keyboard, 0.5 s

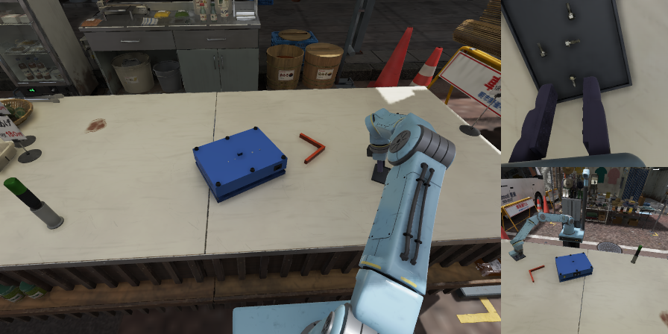R 500 667 639, 29 94 -20, -56 0 -83, 26. Base. Camera 703, 0 72 70, 100 0 0

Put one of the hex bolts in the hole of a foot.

> d2 f3 i3 e1 j4 x14
